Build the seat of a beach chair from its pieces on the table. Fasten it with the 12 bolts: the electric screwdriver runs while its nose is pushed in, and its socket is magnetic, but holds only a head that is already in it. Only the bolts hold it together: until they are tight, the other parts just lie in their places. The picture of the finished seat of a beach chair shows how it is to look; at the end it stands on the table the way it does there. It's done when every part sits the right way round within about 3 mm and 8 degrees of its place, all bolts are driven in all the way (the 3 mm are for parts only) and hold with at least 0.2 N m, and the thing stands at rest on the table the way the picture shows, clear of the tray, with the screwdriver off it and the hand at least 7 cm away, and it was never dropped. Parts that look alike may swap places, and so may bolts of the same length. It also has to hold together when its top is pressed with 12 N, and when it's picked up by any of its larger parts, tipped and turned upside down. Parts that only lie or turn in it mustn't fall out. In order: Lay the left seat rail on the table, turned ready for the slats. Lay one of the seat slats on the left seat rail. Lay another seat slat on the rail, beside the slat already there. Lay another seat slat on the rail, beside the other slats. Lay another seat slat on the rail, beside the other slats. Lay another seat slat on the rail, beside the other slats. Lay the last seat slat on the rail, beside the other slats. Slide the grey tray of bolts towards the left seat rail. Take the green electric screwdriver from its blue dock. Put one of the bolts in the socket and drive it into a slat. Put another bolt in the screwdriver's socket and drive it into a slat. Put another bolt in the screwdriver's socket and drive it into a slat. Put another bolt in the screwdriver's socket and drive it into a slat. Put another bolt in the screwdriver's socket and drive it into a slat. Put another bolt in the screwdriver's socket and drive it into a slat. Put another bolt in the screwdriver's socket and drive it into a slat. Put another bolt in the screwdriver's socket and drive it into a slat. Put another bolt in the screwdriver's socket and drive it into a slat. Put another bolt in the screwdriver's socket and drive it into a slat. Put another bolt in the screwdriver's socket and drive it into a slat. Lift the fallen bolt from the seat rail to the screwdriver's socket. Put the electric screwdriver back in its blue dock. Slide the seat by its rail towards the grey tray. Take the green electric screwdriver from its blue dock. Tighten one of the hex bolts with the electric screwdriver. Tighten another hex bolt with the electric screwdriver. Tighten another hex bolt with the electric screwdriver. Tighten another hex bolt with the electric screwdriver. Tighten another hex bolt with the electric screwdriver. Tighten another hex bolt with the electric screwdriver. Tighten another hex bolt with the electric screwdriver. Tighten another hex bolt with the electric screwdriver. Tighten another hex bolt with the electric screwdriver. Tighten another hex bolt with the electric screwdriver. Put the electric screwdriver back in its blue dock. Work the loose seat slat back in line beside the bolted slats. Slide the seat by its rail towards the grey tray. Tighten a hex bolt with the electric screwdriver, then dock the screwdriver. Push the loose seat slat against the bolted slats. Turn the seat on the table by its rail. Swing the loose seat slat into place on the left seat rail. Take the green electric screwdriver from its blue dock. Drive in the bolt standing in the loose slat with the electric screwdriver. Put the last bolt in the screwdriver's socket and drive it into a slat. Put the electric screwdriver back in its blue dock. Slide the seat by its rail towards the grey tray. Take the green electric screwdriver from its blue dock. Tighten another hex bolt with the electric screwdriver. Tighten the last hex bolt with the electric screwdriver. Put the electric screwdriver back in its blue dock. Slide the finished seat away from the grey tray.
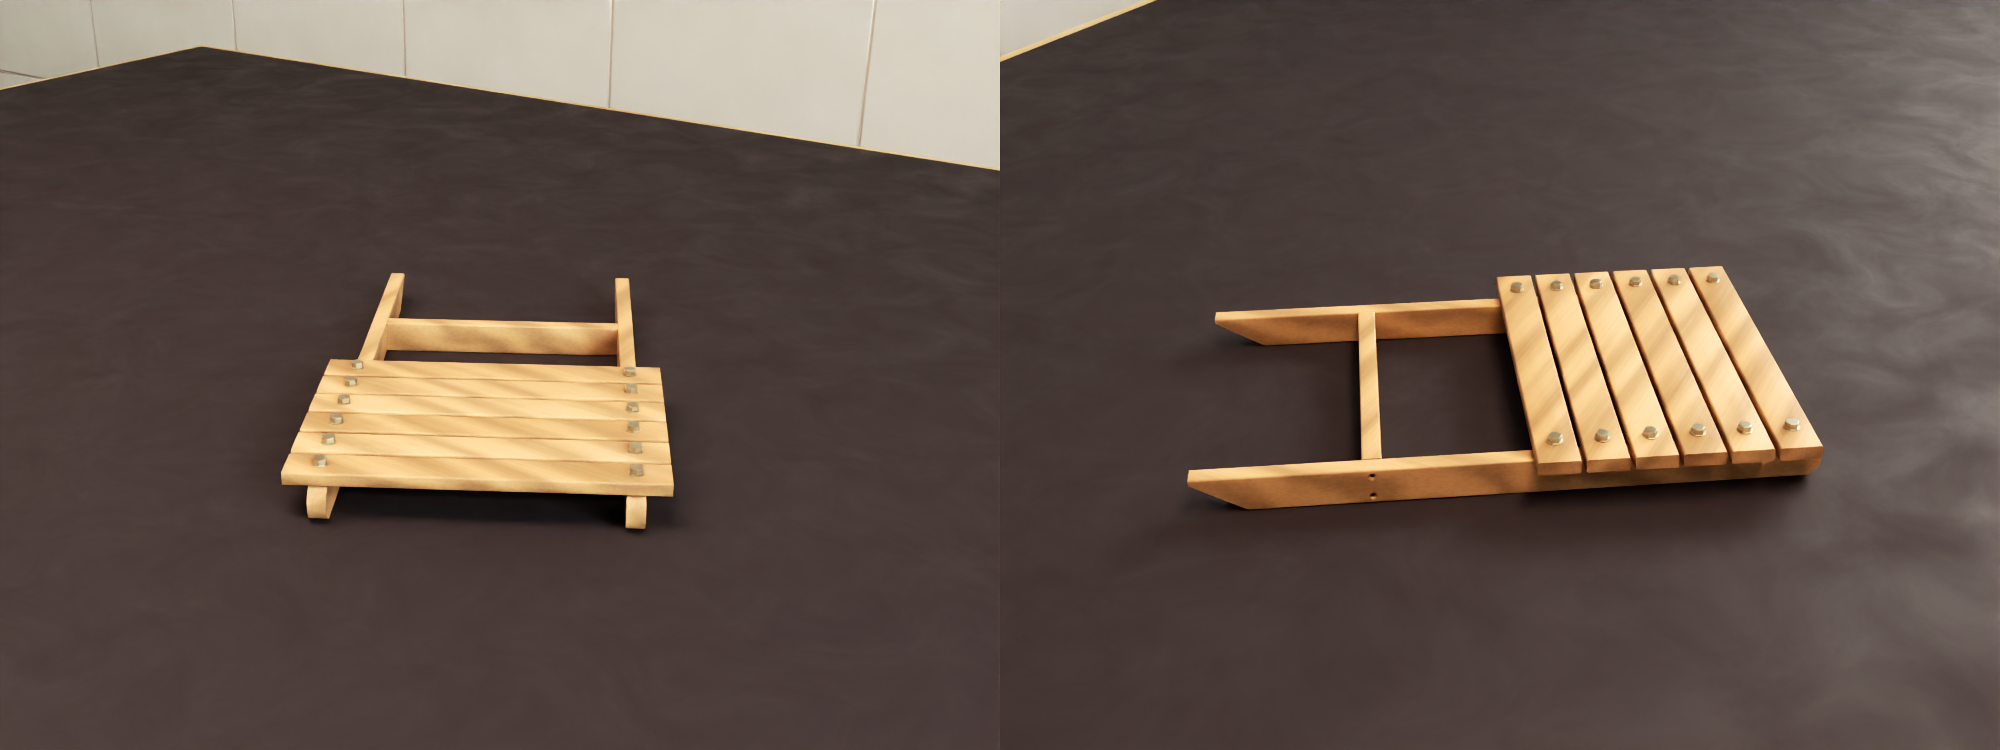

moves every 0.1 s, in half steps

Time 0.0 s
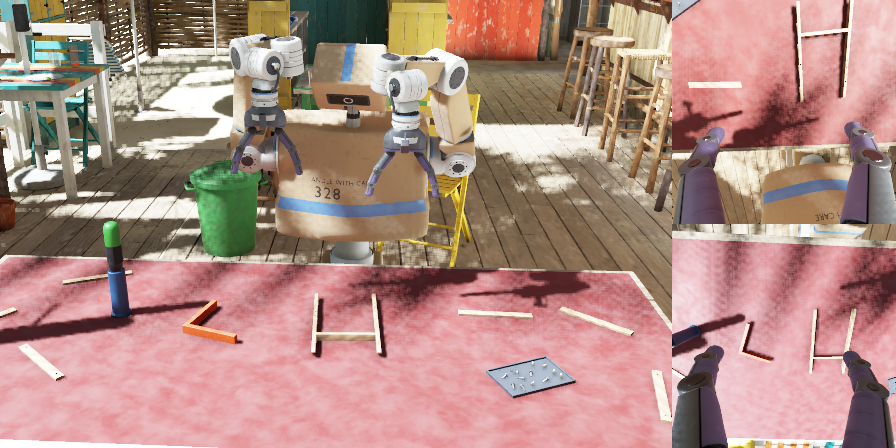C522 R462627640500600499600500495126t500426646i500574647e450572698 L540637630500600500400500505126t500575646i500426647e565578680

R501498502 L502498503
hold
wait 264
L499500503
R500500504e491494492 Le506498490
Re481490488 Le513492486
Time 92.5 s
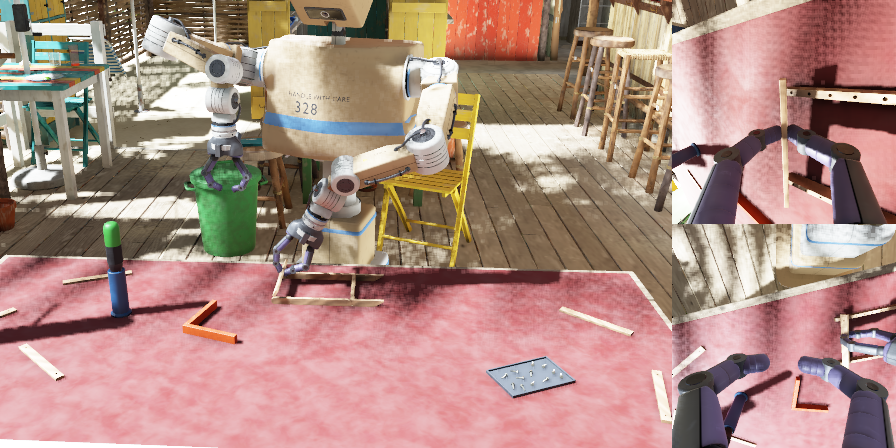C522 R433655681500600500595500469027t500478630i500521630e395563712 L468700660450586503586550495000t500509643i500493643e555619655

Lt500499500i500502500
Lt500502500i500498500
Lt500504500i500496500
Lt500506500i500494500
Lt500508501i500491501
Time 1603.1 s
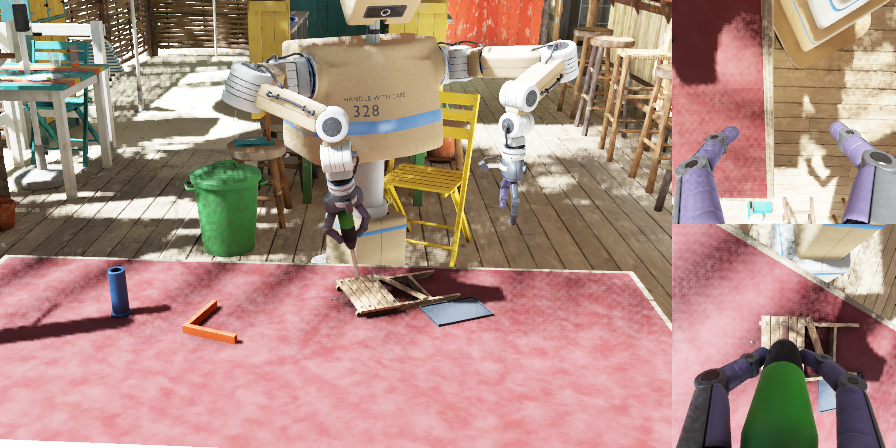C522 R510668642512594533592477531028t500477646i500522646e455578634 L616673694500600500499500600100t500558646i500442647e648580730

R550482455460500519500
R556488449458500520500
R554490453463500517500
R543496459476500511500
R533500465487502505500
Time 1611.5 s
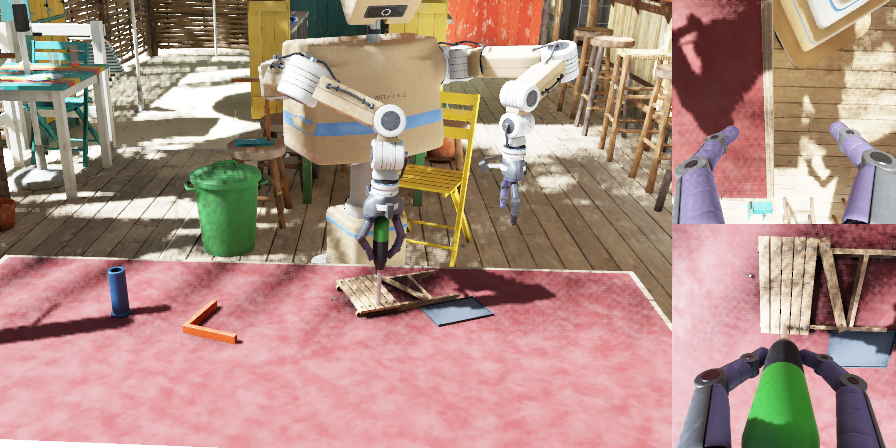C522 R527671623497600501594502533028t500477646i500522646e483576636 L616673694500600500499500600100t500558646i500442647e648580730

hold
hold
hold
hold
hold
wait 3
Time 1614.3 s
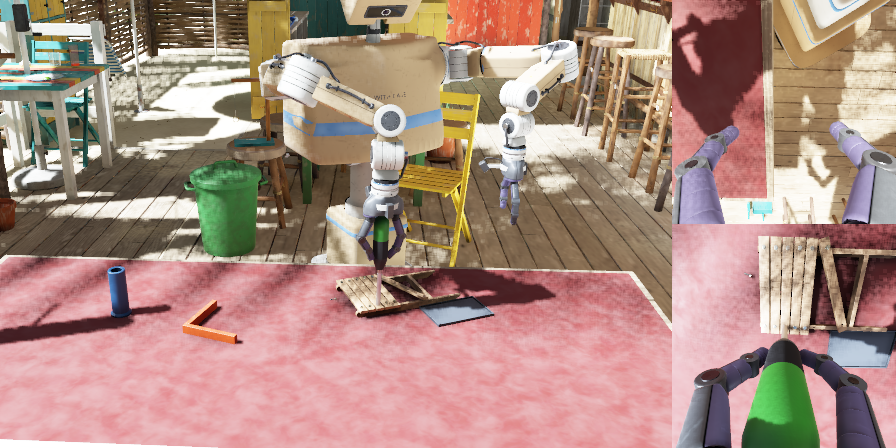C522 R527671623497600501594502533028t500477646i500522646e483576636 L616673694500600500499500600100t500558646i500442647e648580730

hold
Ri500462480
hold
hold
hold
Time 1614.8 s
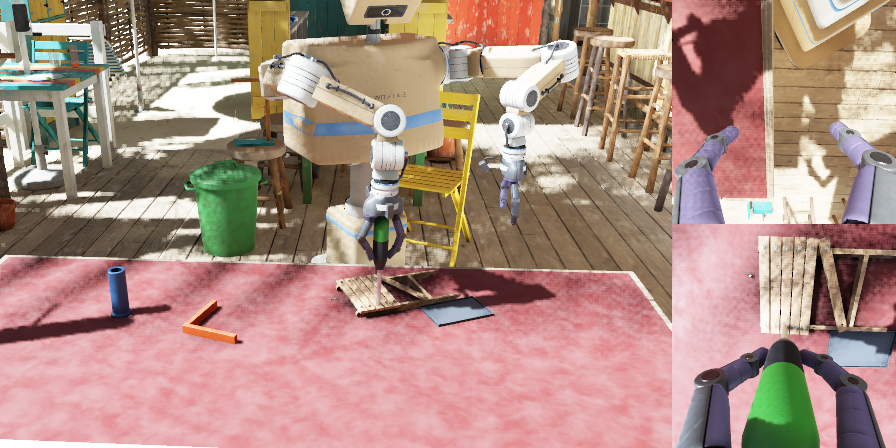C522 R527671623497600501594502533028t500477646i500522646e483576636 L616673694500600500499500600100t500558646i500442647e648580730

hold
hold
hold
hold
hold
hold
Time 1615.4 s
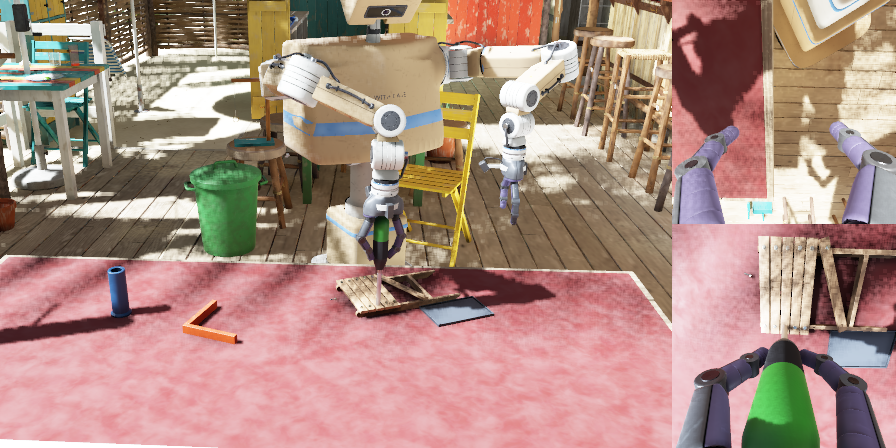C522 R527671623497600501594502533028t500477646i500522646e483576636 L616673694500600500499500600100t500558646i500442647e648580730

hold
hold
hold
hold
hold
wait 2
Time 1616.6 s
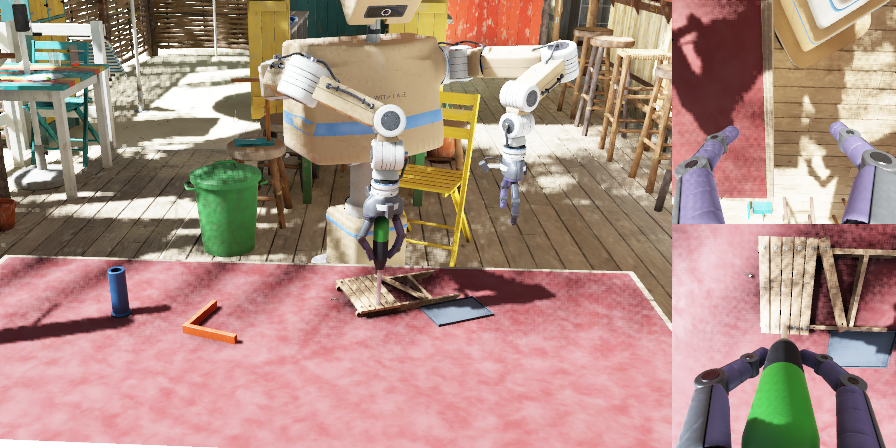C522 R527671623497600501594502533028t500477646i500522646e483576636 L616673694500600500499500600100t500558646i500442647e648580730

hold
hold
hold
hold
hold
hold
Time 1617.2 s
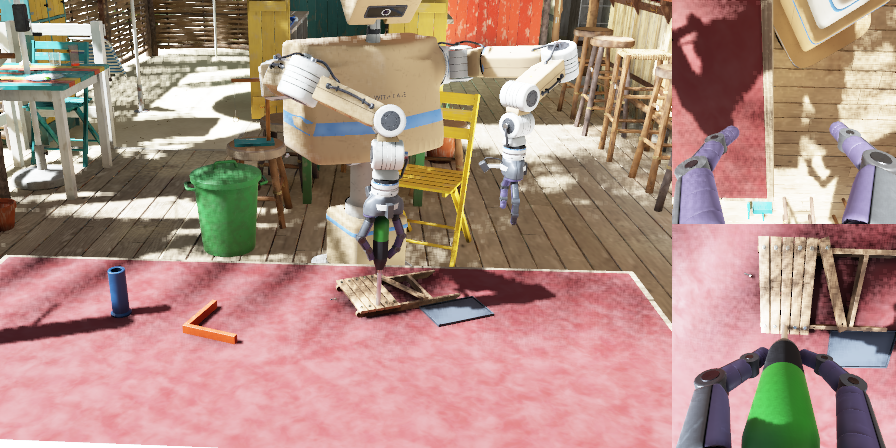C522 R527671623497600501594502533028t500477646i500522646e483576636 L616673694500600500499500600100t500558646i500442647e648580730

hold
hold
hold
hold
hold
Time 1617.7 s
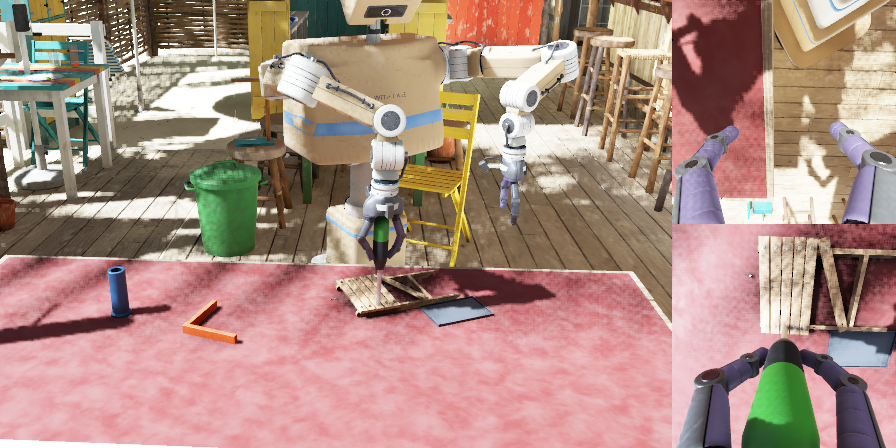C522 R527671623497600501594502533028t500477646i500522646e483576636 L616673694500600500499500600100t500558646i500442647e648580730

hold
hold
hold
hold
hold
R497496502
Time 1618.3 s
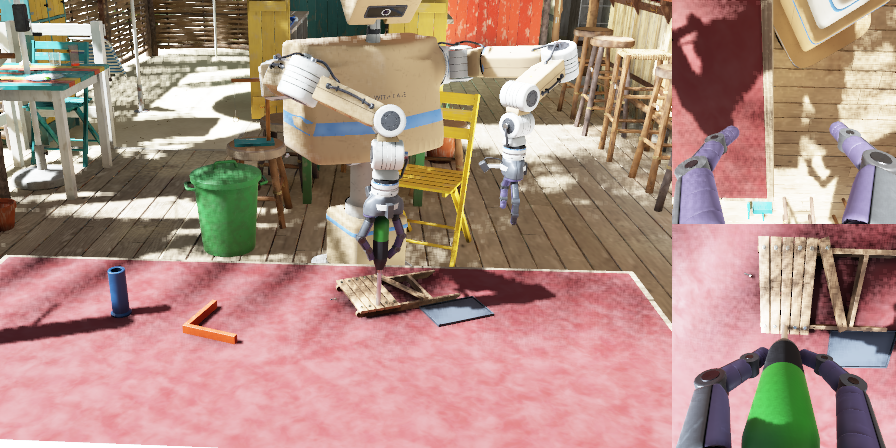C522 R527671623497600501594502533028t500477646i500522646e483576636 L616673694500600500499500600100t500558646i500442647e648580730

R490492503497500495500
R474494511492500482500
R457500518486500471500
R451502524484500465500
R450506525483500463500
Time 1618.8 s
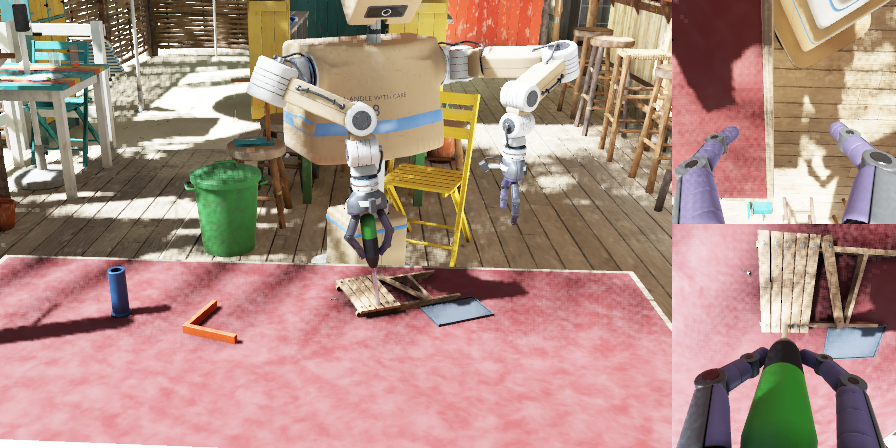C522 R522671625511599494594492534028t500477646i500522646e463576634 L616673694500600500499500600100t500558646i500442647e649580730

R453510523484500465500
R461508520486500469500
R477498513492500482500
R491490508
R502482503
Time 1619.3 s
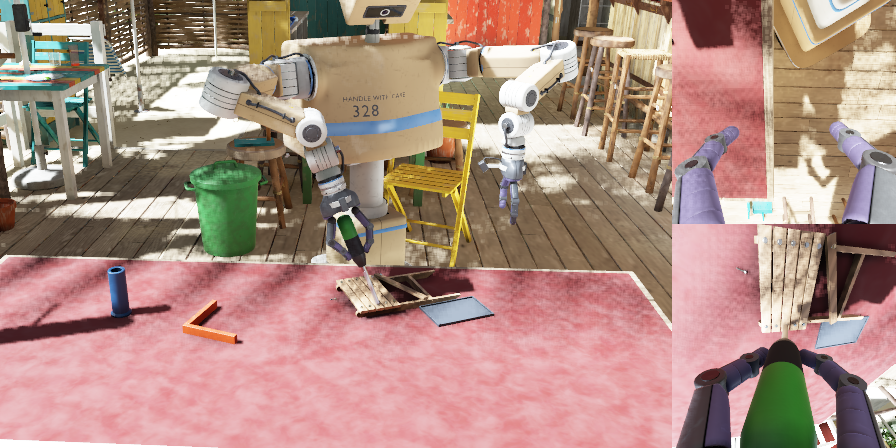C522 R514672629535592483589473536028t500477646i500522646e441582637 L616673694500600500499500600100t500558646i500442647e649580730

R507480500503500505500
R521480497506500515500e561470486
R538484494512500528500
R555486491519498540500
R560486493522500545500
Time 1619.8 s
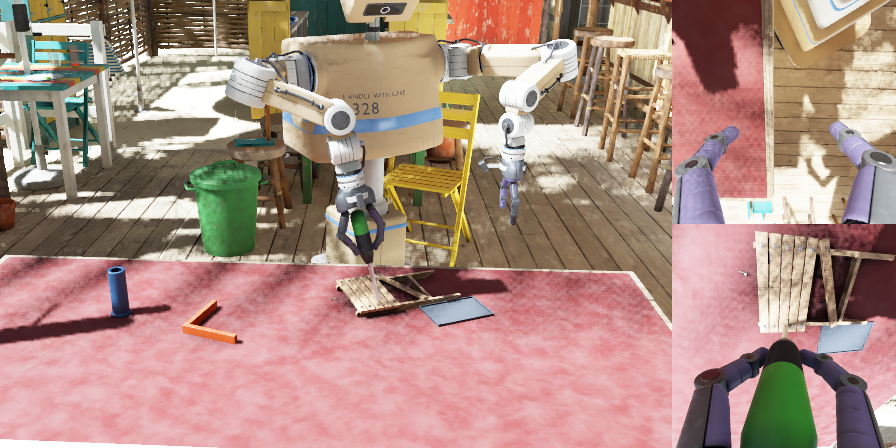C522 R520669627518598492593486535028t500477646i500522646e460576634 L616673694500600500499500600100t500558646i500442647e648579729

R555482496518500538500
R543486498511500526500
R531494498
R521500500
R507500500
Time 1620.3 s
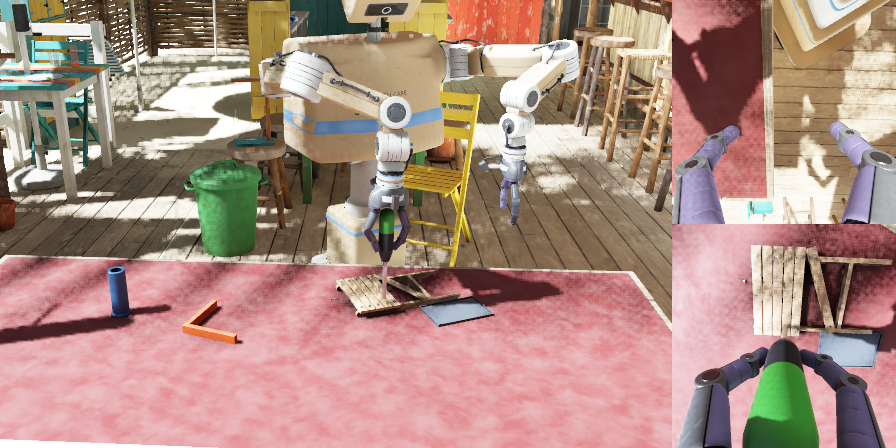C522 R531668626497600502594502534028t500477646i500522646e485574637 L616673694500600500499500600100t500558646i500442647e648579730

hold
hold
hold
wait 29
R500494500
R500496496
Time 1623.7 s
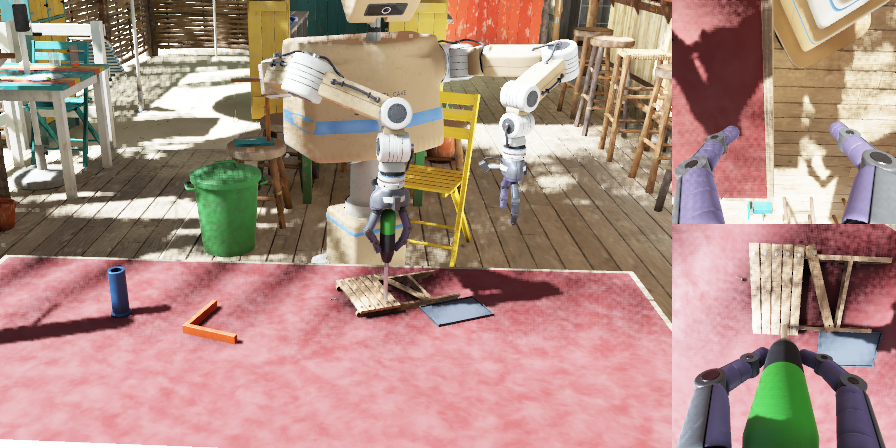C522 R531668626498600501594502534028t500477646i500522646e485574637 L616673694500600500499500600100t500558646i500442647e648579730

R500496493
R500498496
R499498498
R498498501
R499500503
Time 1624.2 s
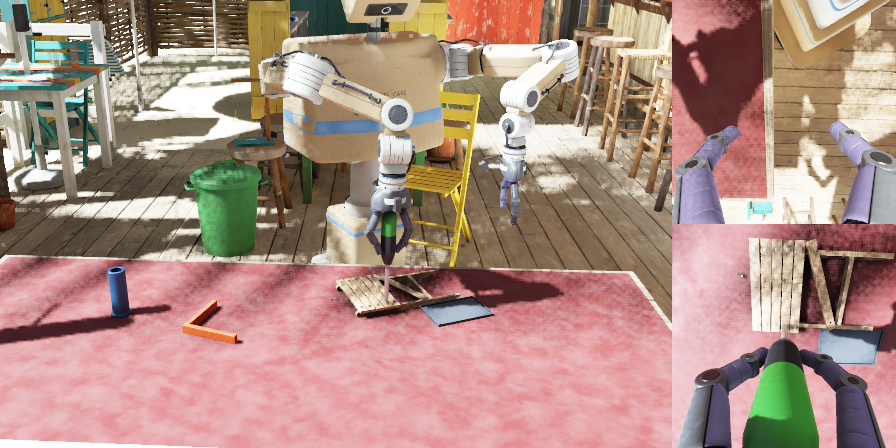C522 R532669624498600501594502534028t500477646i500522646e486575637 L616673694500600500499500600100t500558646i500442647e648579730

R499502503
R498502501
R498504501
R497506502
R497510502
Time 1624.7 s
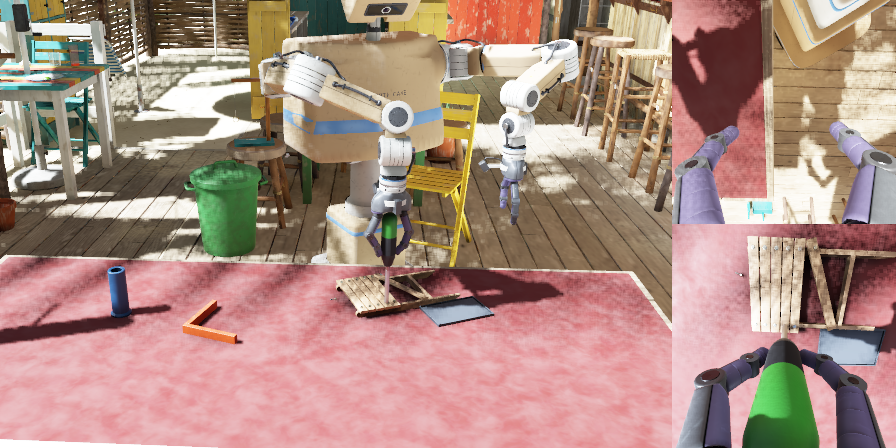C522 R532670624498600501594502534028t500477645i500522646e487576637 L616673694500600500499500600100t500558646i500442647e648579730

R497510502
hold
hold
R498506504
hold
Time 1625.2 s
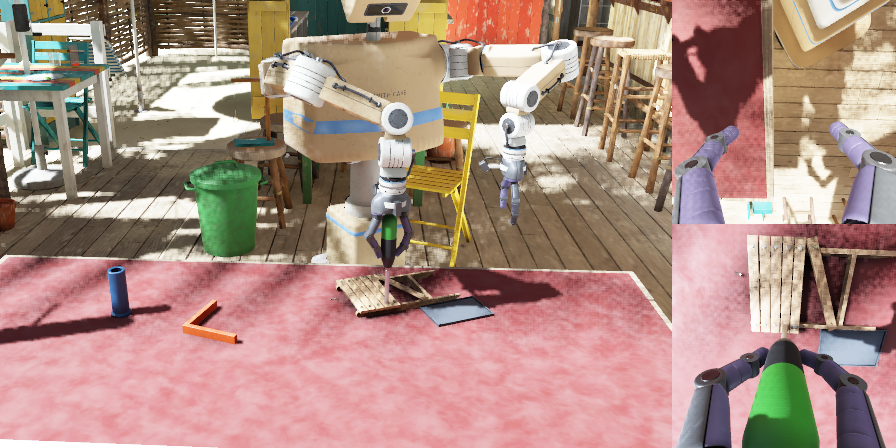C522 R532671624498600501594502534028t500477645i500522646e487576637 L616673694500600500499500600100t500558646i500442647e648579730

hold
hold
R498504504
hold
R498504504
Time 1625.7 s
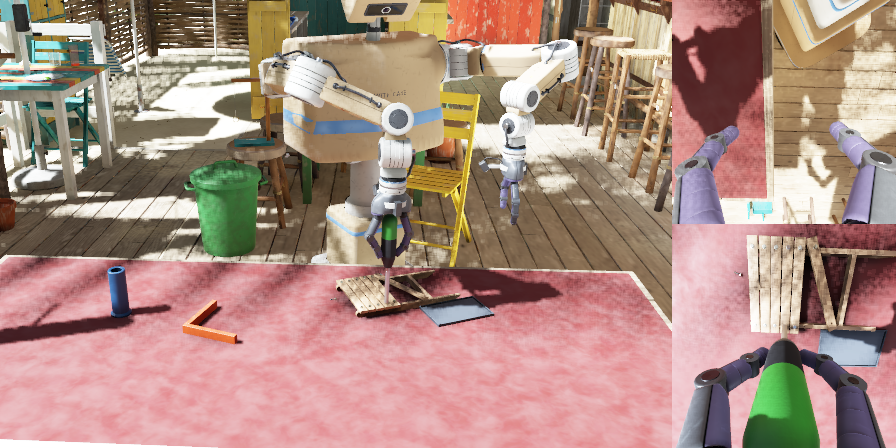C522 R532671624498600501594502534028t500477645i500522646e487577637 L616673694500600500499500600100t500558646i500442647e648579730

hold
hold
hold
hold
hold
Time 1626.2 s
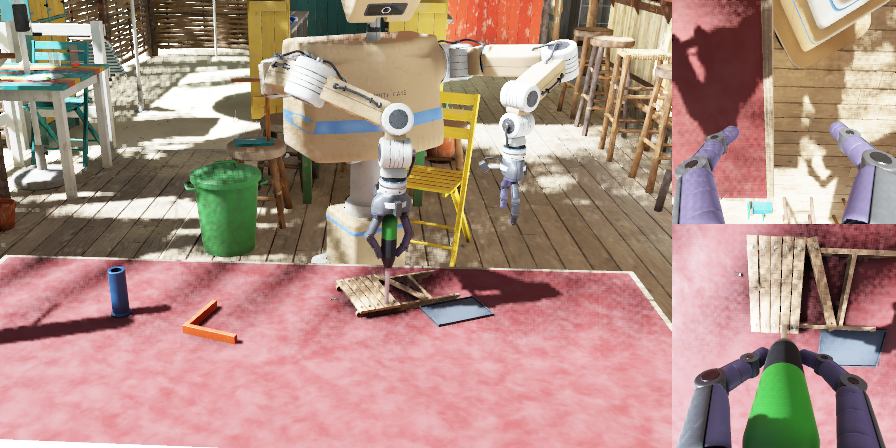C522 R532671624498600501594502534028t500477645i500522646e487577637 L616673694500600500499500600100t500558646i500442647e648579730

hold
hold
hold
hold
hold
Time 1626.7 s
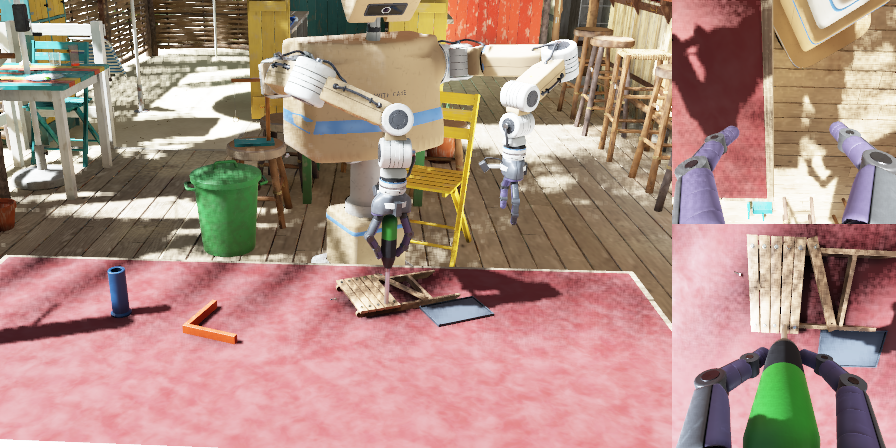C522 R532671624498600501594502534028t500477645i500522646e487577637 L616673694500600500499500600100t500558646i500442647e648579730

hold
hold
hold
hold
hold
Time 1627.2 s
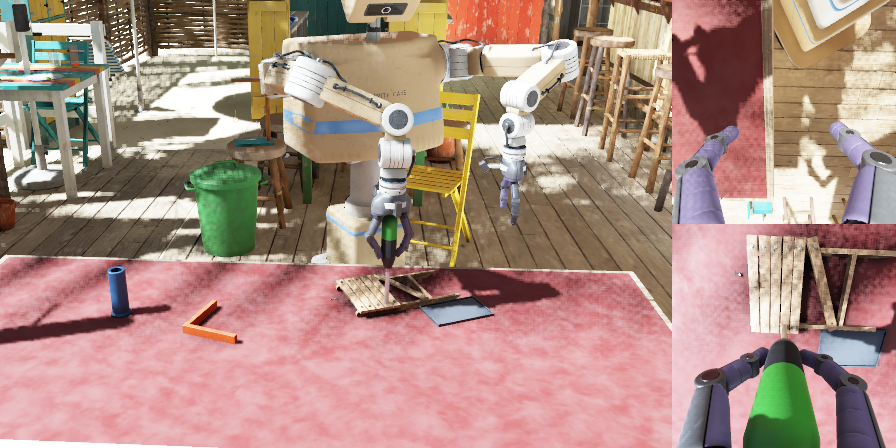C522 R532671624498600501594502534028t500477645i500522646e487577637 L616673694500600500499500600100t500558646i500442647e648579730

hold
hold
hold
hold
hold
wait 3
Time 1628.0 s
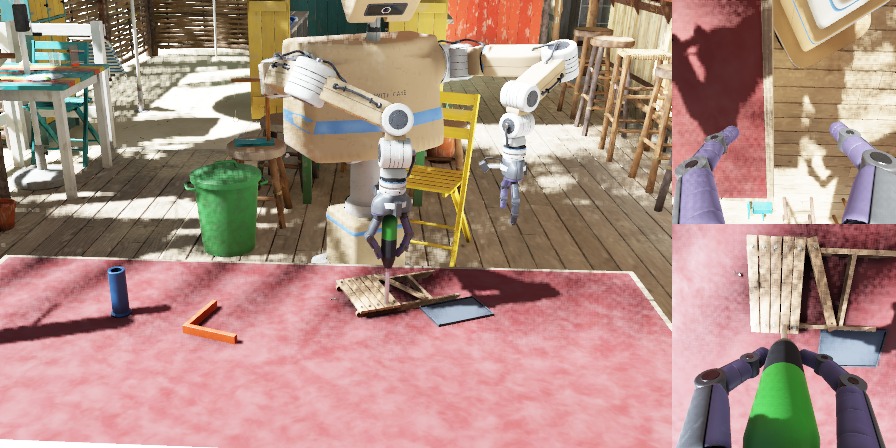C522 R532671624498600501594502534028t500477645i500522646e487577637 L616673694500600500499500600100t500558646i500442647e648579730

hold
hold
hold
hold
hold
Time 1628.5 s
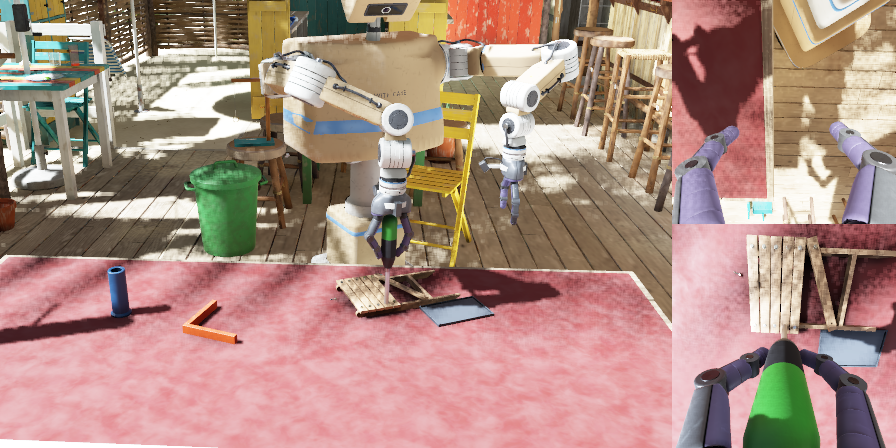C522 R532671624498600501594502534028t500477645i500522646e487577637 L616673694500600500499500600100t500558646i500442647e648579730

hold
hold
hold
hold
hold
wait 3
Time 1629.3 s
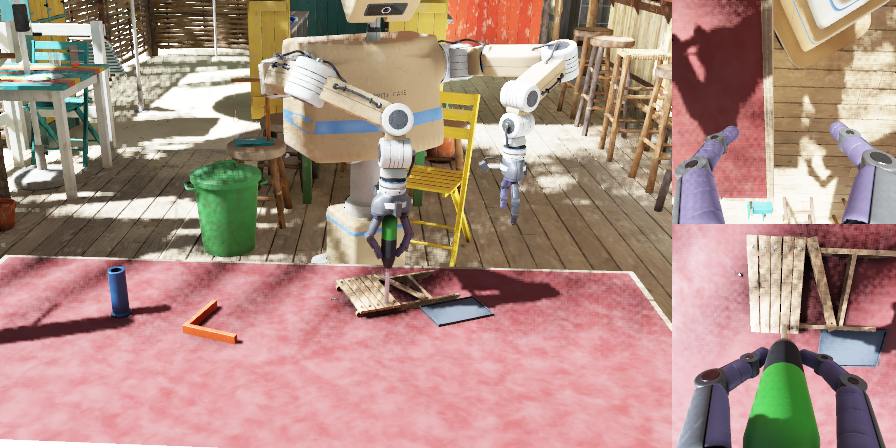C522 R532671624498600501594502534028t500477645i500522646e487577637 L616673694500600500499500600100t500558646i500442647e648579730

hold
hold
hold
hold
hold
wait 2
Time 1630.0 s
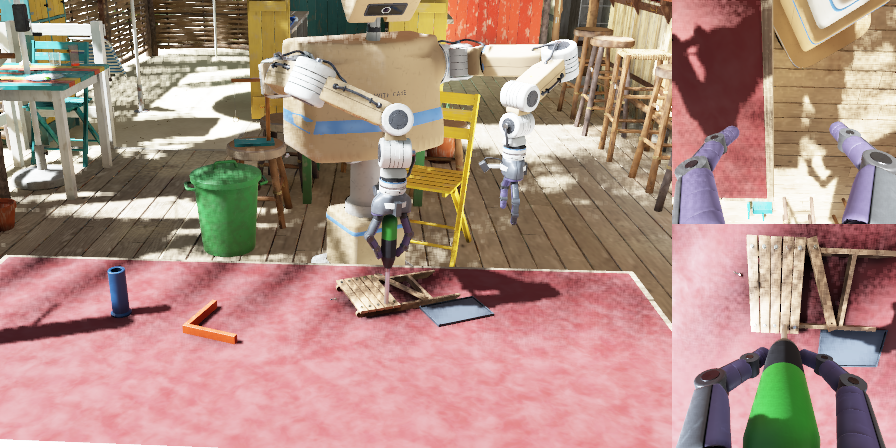C522 R532671624498600501594502534028t500477645i500522646e487577637 L616673694500600500499500600100t500558646i500442647e648579730

hold
hold
hold
hold
hold
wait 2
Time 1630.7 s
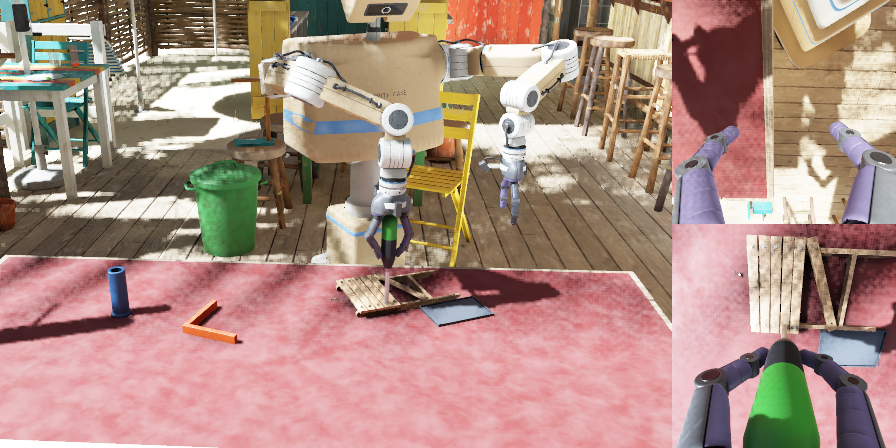C522 R532671624498600501594502534028t500477645i500522646e487577637 L616673694500600500499500600100t500558646i500442647e648579730

hold
hold
hold
hold
hold
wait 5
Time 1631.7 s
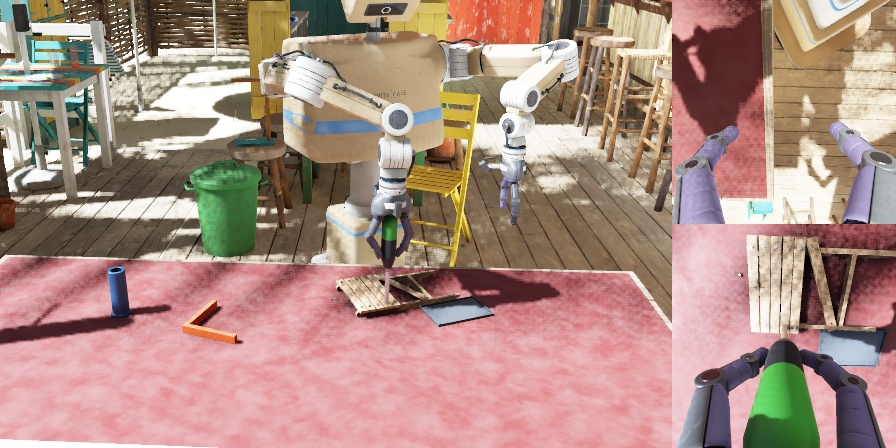C522 R532671624498600501594502534028t500477645i500522646e487577637 L616673694500600500499500600100t500558646i500442647e648579730

hold
hold
hold
hold
hold
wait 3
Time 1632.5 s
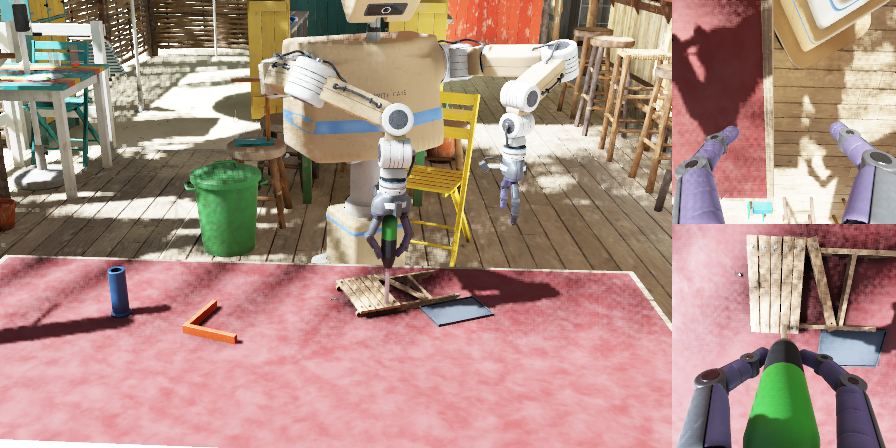C522 R532671624498600501594502534028t500477645i500522646e487577637 L616673694500600500499500600100t500558646i500442647e648579730

hold
hold
hold
hold
hold
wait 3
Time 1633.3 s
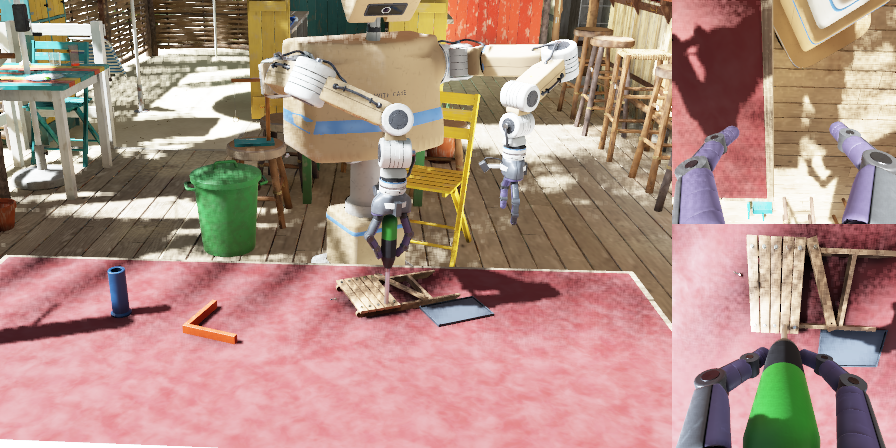C522 R532671624498600501594502534028t500477645i500522646e487577637 L616673694500600500499500600100t500558646i500442647e648579730

hold
hold
hold
hold
hold
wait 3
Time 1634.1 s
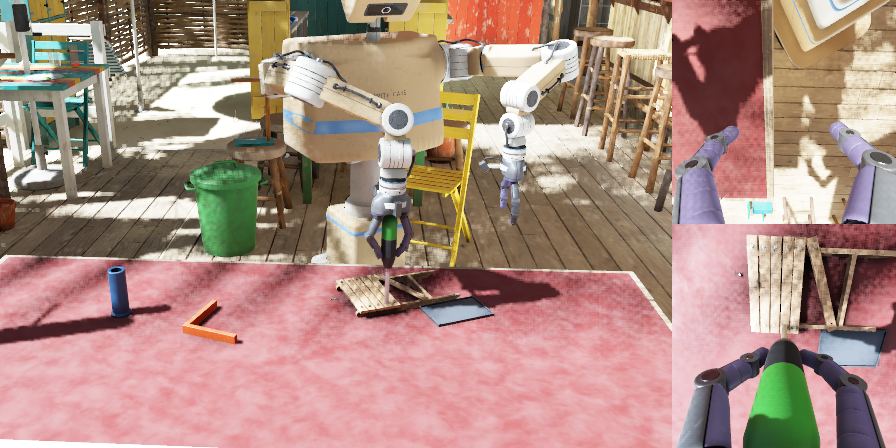C522 R532671624498600501594502534028t500477645i500522646e487577637 L616673694500600500499500600100t500558646i500442647e648579730

hold
hold
hold
hold
hold
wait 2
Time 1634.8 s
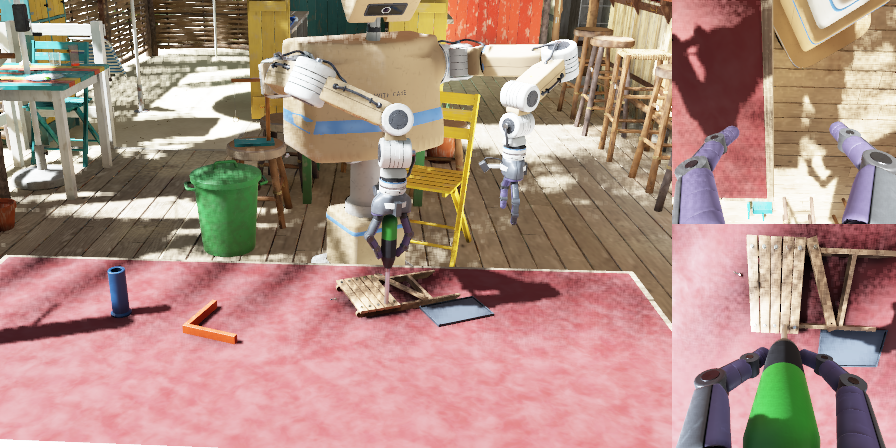C522 R532671624498600501594502534028t500477645i500522646e487577637 L616673694500600500499500600100t500558646i500442647e648579730

hold
hold
hold
hold
hold
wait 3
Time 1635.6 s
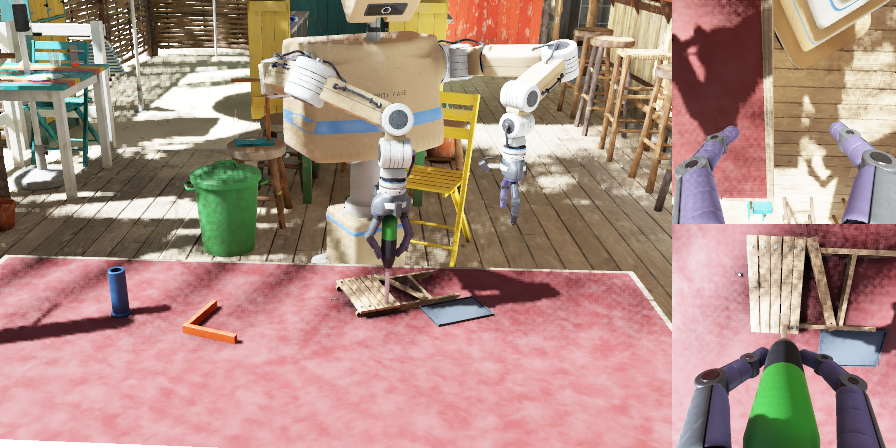C522 R532671624498600501594502534028t500477645i500522646e487577637 L616673694500600500499500600100t500558646i500442647e648579730

hold
hold
hold
hold
hold
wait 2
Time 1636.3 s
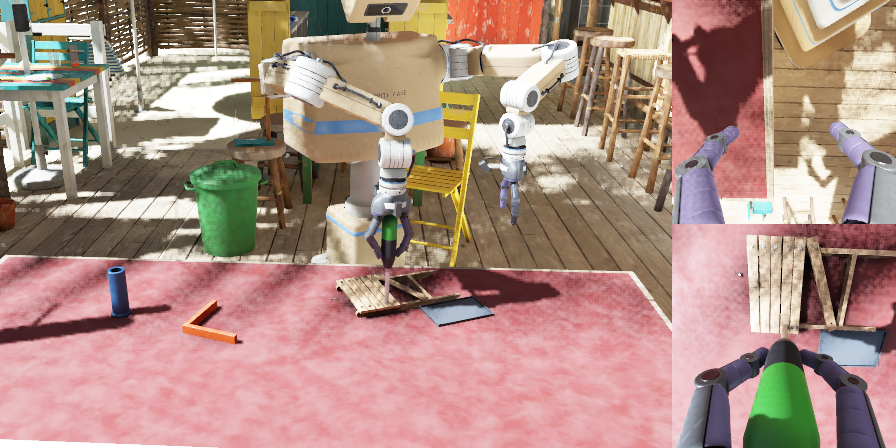C522 R532671624498600501594502534028t500477645i500522646e487577637 L616673694500600500499500600100t500558646i500442647e648579730

hold
hold
hold
hold
hold
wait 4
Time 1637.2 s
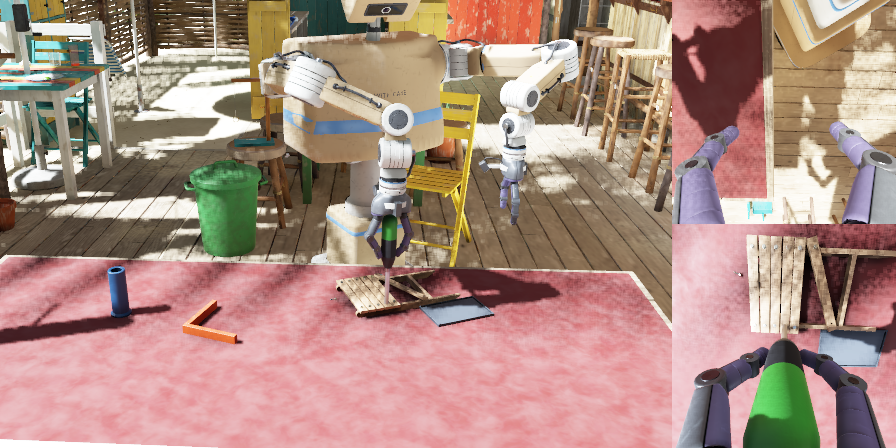C522 R532671624498600501594502534028t500477645i500522646e487577637 L616673694500600500499500600100t500558646i500442647e648579730

hold
hold
hold
hold
hold
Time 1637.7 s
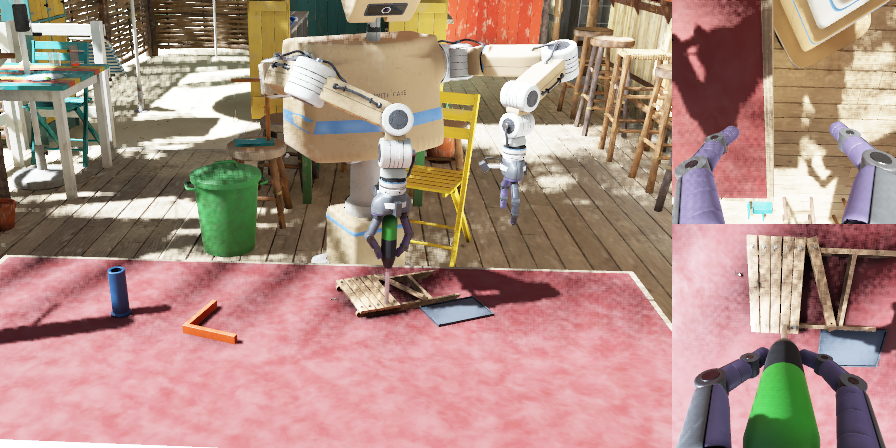C522 R532671624498600501594502534028t500477645i500522646e487577637 L616673694500600500499500600100t500558646i500442647e648579730

hold
hold
hold
hold
hold
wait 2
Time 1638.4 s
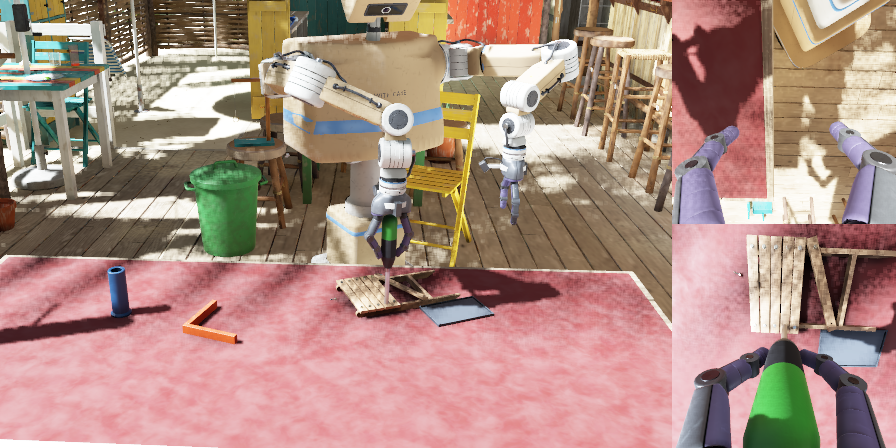C522 R532671624498600501594502534028t500477645i500522646e487577637 L616673694500600500499500600100t500558646i500442647e648579730

hold
hold
hold
hold
hold
hold
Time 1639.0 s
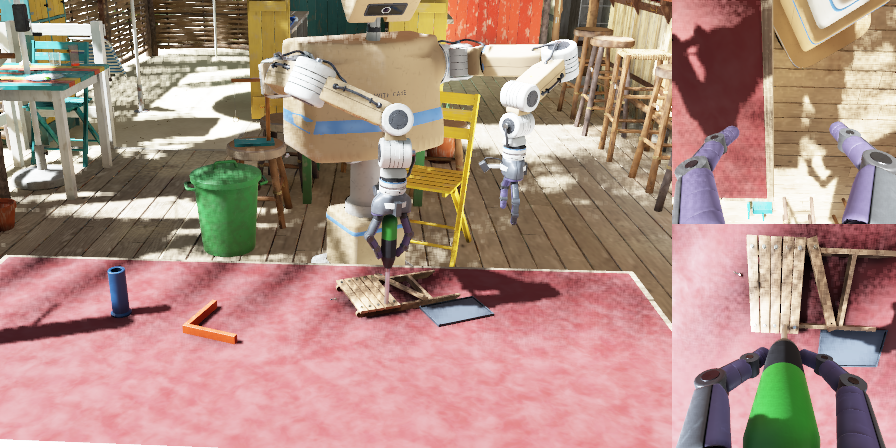C522 R532671624498600501594502534028t500477645i500522646e487577637 L616673694500600500499500600100t500558646i500442647e648579730

hold
R499496503
R491494505497500495500
R473498513492500482500
R456500521487500470500
R451504524483500463500
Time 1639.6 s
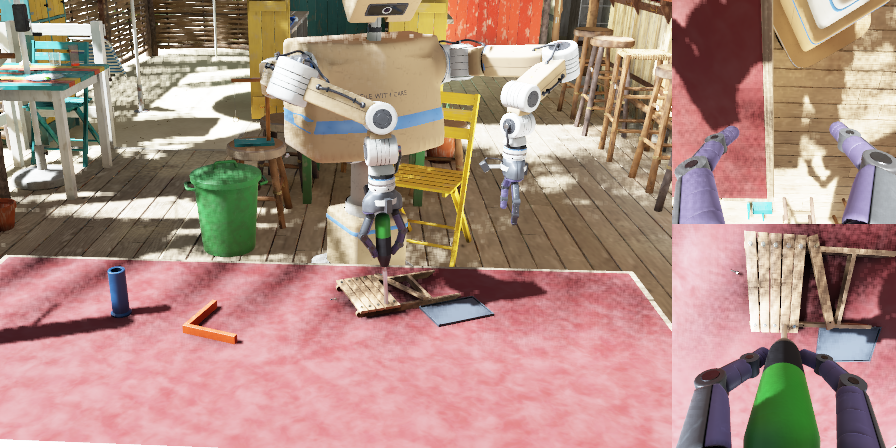C522 R528671626509599495594493534028t500477645i500522646e474576634 L616673694500600500499500600100t500558646i500442647e648579730

R453508523483500463500
R456510523484500465500
R463506519487500470500
R479500512493500483500
R491490505
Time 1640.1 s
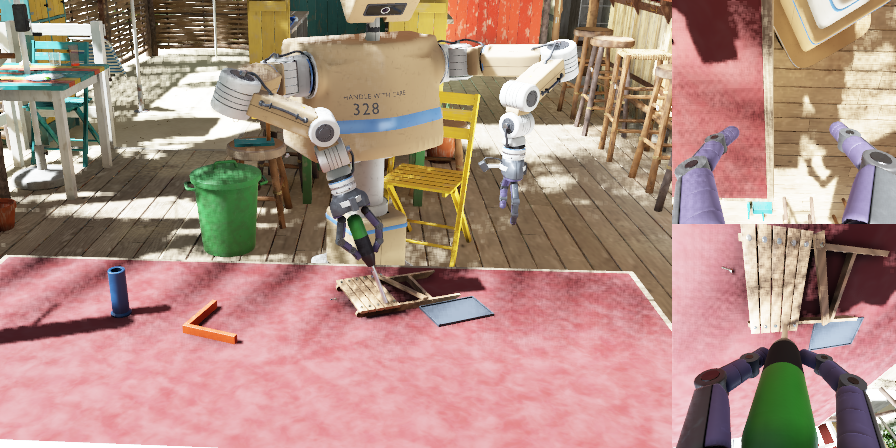C522 R519673630535592483589473536028t500477645i500522646e447583635 L616673694500600500499500600100t500558646i500442647e648579730

R500482504
R504474507502500503500
R503466517505500509500
R504464535508500518500e554456494
R506472561514500531500
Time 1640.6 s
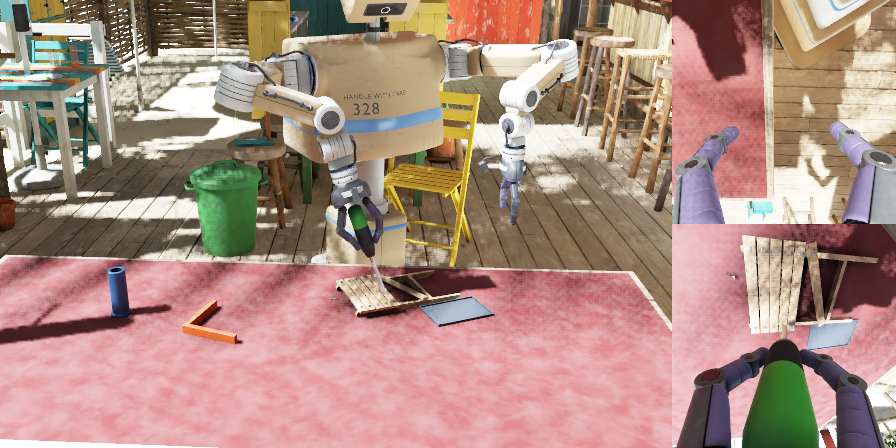C522 R519667634529595486591477535028t500477645i500522646e451577635 L616673694500600500499500600100t500558646i500442647e648579730

R506484582519500540500
R504490588519500540500
R503490581516500535500
R500494572509500523500e574488512
R498502557504500511500
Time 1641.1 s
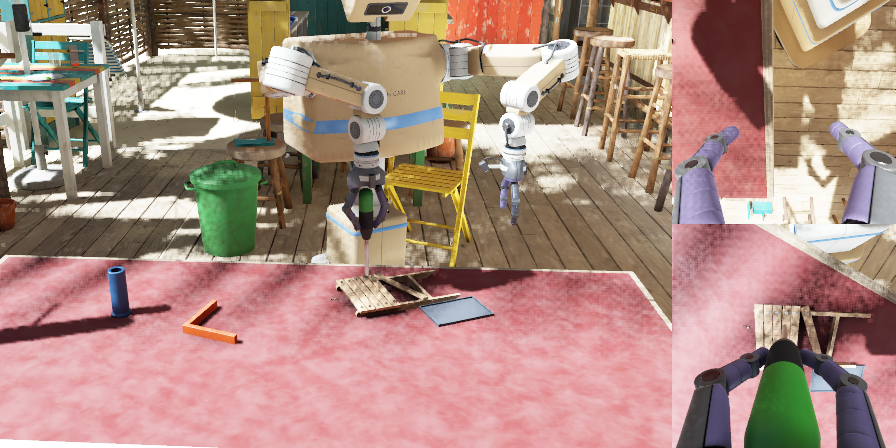C522 R520665654500600499594500534028t500477645i500522646e476570636 L616673694500600500499500600100t500558646i500442647e648579729

R496512537
R499514522
hold
hold
hold
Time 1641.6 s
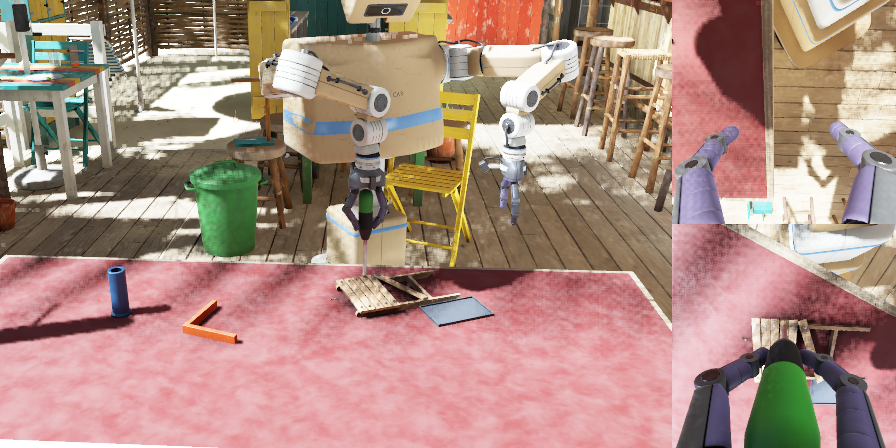C522 R520668659499600500594501534028t500477645i500522646e480572636 L616673694500600500499500600100t500558646i500442647e648580730

hold
hold
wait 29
R498496504
R494498506
hold
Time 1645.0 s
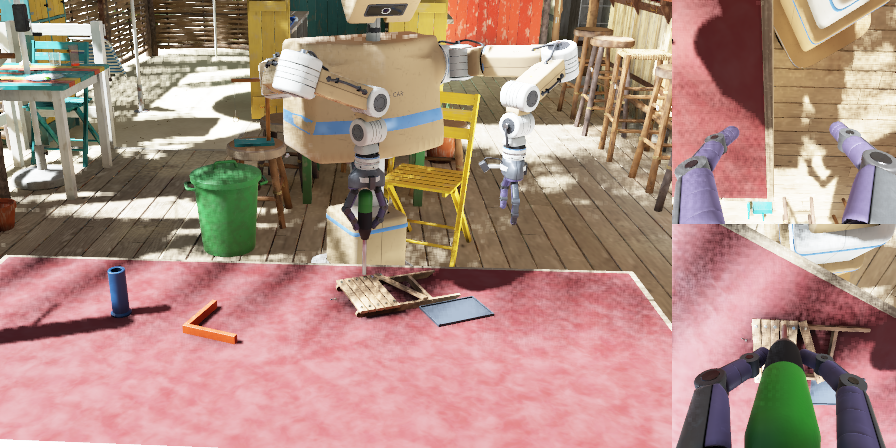C522 R519668659499600500594501534028t500477645i500522646e480572636 L616673694500600500499500600100t500558646i500442647e648580730

R498498504
hold
hold
hold
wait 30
R498496501
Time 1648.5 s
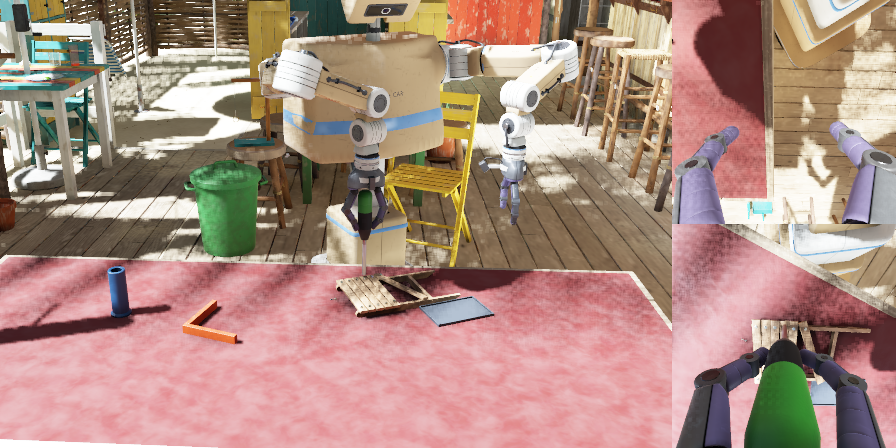C522 R520668659499600500594501534028t500477645i500522646e480573636 L616673694500600500499500600100t500558646i500442647e648580730

R500494496
R500494493
R500496496
R499498498
R498500501
